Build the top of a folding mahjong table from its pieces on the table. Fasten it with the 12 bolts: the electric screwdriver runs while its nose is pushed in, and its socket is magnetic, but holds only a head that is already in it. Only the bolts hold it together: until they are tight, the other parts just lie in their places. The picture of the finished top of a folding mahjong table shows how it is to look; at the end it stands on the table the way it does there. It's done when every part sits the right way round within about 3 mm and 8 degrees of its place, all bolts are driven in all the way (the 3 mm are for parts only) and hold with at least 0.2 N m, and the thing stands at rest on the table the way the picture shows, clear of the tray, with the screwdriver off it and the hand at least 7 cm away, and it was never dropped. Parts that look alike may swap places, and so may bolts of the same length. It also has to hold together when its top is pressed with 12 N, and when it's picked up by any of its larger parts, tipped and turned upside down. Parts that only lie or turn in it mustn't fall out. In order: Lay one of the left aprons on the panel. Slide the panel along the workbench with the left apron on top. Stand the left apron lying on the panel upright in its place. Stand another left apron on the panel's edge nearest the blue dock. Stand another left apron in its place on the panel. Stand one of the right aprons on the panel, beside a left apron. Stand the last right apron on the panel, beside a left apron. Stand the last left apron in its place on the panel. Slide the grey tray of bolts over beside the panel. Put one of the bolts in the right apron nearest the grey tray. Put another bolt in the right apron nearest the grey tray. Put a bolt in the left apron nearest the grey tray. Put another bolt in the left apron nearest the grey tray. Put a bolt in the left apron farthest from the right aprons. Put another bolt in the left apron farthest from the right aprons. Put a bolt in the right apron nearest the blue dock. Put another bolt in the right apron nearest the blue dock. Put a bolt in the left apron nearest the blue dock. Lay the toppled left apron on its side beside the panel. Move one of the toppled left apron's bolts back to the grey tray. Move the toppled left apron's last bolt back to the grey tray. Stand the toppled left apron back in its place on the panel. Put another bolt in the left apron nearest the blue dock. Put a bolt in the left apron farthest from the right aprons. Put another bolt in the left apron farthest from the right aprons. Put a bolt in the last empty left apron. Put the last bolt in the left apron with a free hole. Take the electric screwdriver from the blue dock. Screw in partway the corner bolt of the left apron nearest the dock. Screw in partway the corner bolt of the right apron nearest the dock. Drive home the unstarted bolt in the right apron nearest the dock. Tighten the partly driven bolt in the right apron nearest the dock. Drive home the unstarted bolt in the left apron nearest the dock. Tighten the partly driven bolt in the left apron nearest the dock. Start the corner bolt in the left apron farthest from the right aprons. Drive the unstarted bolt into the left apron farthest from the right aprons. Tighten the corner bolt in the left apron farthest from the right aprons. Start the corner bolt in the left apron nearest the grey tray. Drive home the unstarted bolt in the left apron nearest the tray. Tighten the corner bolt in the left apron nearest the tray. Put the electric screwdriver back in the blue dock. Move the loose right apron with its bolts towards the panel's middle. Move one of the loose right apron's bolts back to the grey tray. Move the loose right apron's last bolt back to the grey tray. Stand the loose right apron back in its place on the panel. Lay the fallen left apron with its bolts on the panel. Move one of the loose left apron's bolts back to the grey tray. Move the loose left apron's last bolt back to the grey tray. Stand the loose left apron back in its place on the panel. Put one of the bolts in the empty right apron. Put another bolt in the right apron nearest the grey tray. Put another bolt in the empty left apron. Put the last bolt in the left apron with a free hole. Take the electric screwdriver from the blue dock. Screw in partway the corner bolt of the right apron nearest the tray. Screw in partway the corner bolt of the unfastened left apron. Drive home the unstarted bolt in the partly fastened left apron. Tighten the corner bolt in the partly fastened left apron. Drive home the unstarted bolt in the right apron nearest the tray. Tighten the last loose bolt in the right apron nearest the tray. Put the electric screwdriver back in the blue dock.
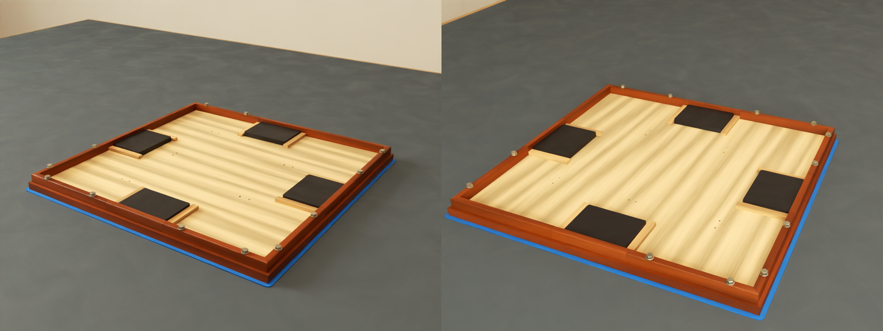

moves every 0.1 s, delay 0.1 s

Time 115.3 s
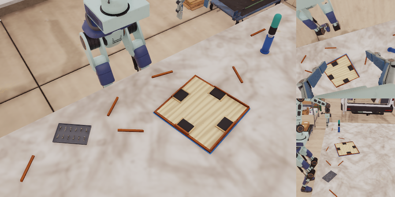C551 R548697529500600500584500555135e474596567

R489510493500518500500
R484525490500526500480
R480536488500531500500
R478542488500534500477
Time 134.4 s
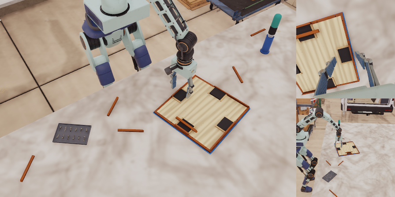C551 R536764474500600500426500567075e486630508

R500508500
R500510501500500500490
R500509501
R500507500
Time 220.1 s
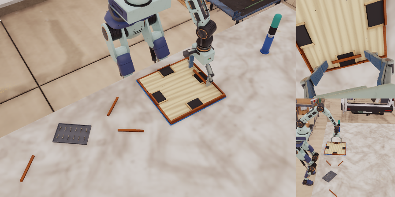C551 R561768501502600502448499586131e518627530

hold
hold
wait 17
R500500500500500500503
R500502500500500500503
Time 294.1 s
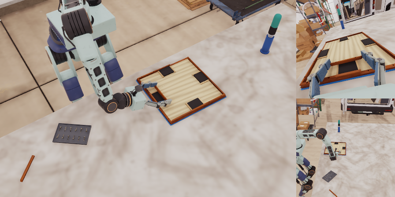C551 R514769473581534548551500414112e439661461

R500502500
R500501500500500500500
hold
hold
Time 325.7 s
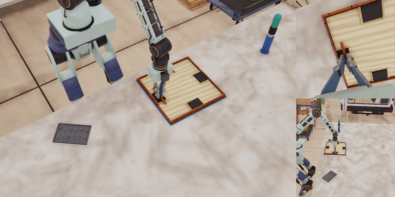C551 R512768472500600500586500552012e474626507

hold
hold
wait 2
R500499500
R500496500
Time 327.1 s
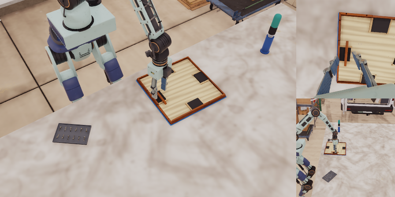C551 R511762472501600500552500586061e468623505

R499503499500461499529
R498504499500462499500
R498504499500463499530
R499505500500463499500
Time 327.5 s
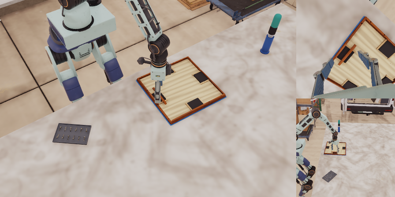C551 R511764471502600500504500600098e465623500

R499506500500466500520
R499507499500474500500
R500508499501483500500
R500507500501491500500
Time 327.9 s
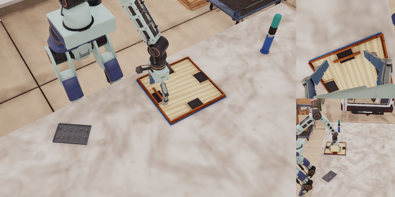C551 R510766471502600501456500590127e462626494

R500505500
hold
hold
hold
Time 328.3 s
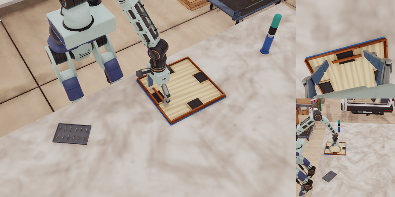C551 R510768471502600502449499586127e462628492

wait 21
R500500500500500500503
R500502500500500500503
R500503500500500500494
R499505500
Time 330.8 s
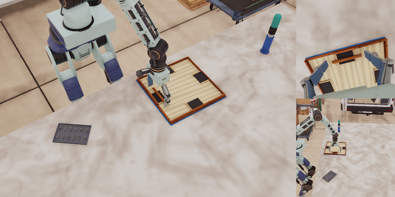C551 R510769471502600502449499586130e462628492

R499506500499500500491
R500506500
R501504500500500499500
R500502500
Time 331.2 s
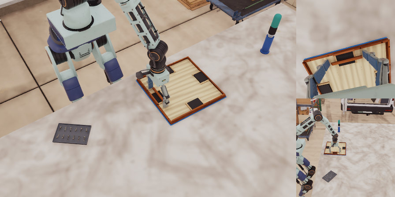C551 R510771471502600501449500586121e463629492

hold
hold
hold
R500500500500500500483
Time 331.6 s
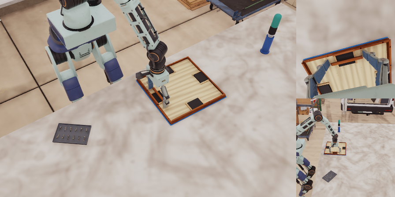C551 R510772471502600502449500586121e463629492

hold
hold
hold
hold
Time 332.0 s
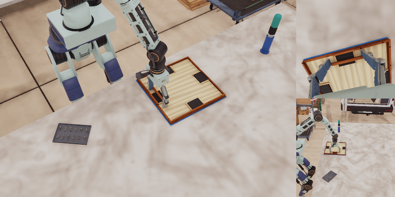C551 R510772471502600502449500586112e463629492

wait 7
R500499500
R500497500
R500493500499500502500
R500488500497500506500
R501485500493500512500
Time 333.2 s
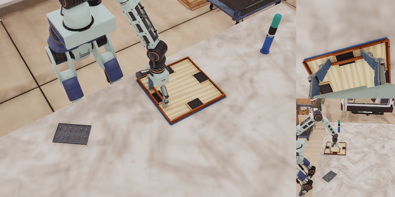C551 R510769471500600501449500586112e464627494

R501485501489500519500
R501487501486500525500
R501491500483499529500
R501494499481499531500
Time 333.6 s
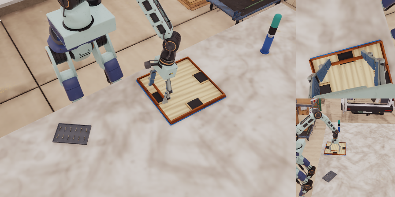C551 R510764471477596488449499586112e475629506

R501497499480500532500
R501501500480500532500
R501505500481499531500
R501509500483499527500
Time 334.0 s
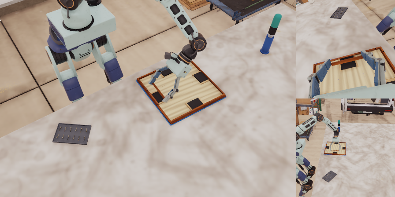C551 R510762471438569464450499586112e496652520

R501513501487499522500
R500514501491499516500
R499512500495499509500
R499508500498499503500
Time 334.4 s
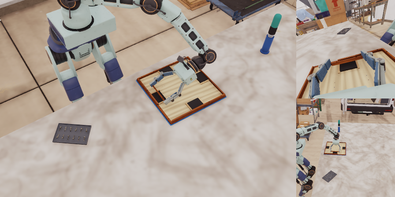C551 R511767471419536453449499586112e504687527

R499505500
R500503500
hold
hold
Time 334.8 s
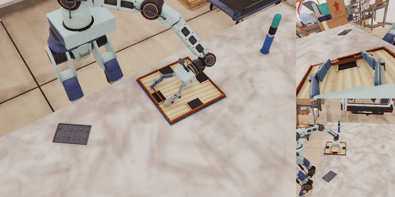C551 R511769471419534452448500586112e504688527

hold
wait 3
R500500500500500500514
R500500500500500500509
hold
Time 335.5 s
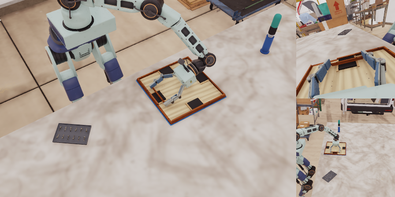C551 R511769471419534452448500586122e504688527

hold
hold
R500498500
R500496500
R498491499500502499503
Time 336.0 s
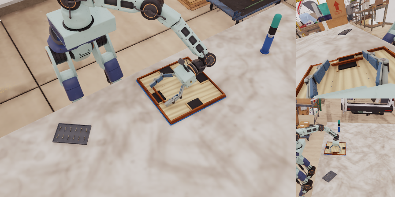C551 R511769471419534452448500586122e504688527

R496486498501504498491
R491483494503509494500
R484483491505515490476
R479485487506521485500
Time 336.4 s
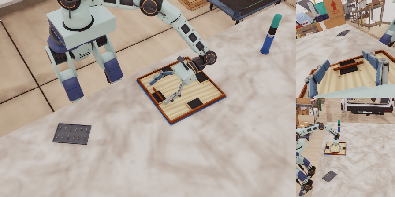C551 R508763470418541461457500590107e502676521

R477489487506526481488
R479492488504528478500
R483494489502529477485
R490495494500529477500
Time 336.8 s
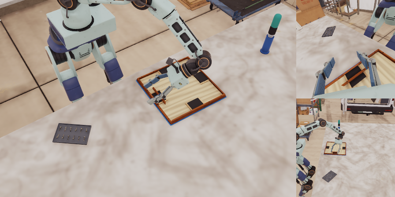C551 R499758464425566495494501600084e491656504

R495497497498529478486
R501498500495529478500
R506499502492528479486e472461496
R511500506490529480500
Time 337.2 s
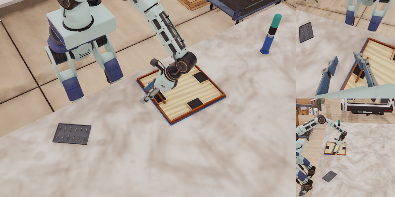C551 R497757463450585516532500595063e480644498

R515501509488529481488
R519504511487528482500
R522506513486526484494
R521509512487522488500
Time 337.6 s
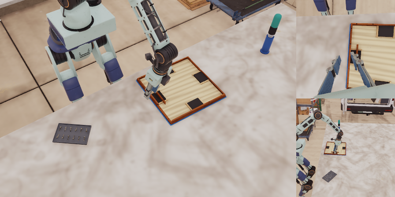C551 R504759467488598513572500569037e470626504

R519512511489517492500
R513511507493511495500
R506508503
R502504501
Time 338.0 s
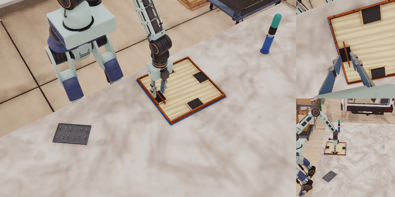C551 R511763471500600501585500552035e472624509

R501502501500500500500
hold
hold
hold
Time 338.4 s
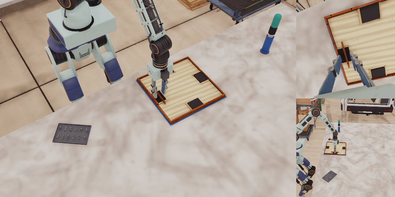C551 R512764471500600500586500551035e473625509

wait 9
R500500500500500500491
R500502500
R500503500500500500486
R501506500
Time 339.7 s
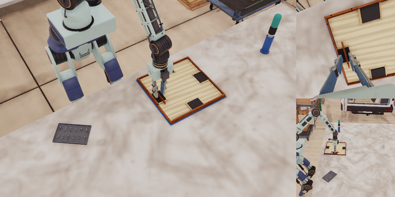C551 R511764471500600500586500551022e473625509

R501507500500500500497
R500507500
R499504500
R500502500
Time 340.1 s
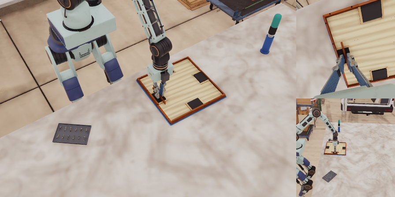C551 R512767471500600500586500551012e474627508

hold
R500500500
hold
R500500500500500500488
hold
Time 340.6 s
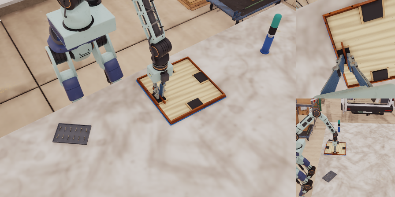C551 R512767471500600500586500551012e474627508

hold
hold
hold
hold
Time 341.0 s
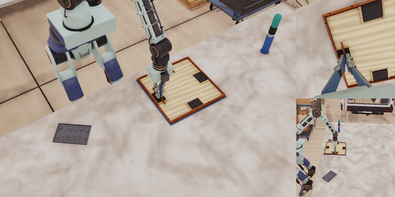C551 R512767471500600500586500551005e474627508

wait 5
R500498500
R500495500
R500489497
R501484493
R504484482
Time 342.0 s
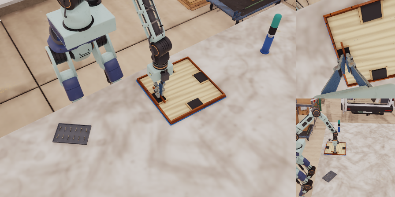C551 R512764471500600500586500551005e473624509

R507487469
R508494460
R508502456
R507509462
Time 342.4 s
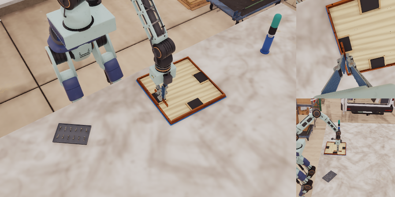C551 R514759459500600501586500551005e472627504

R505513473
R503513486
R502510495
R501505499
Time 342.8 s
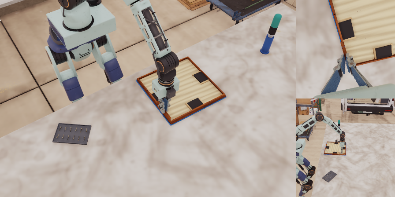C551 R517764447500600501586500551005e474636497

hold
hold
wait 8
R500501500
R500503500
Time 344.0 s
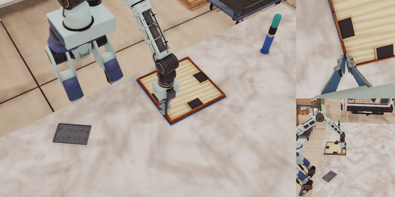C551 R517766447500600500586500551005e475637496

R500505500
R501507501
R501506501
R501504501
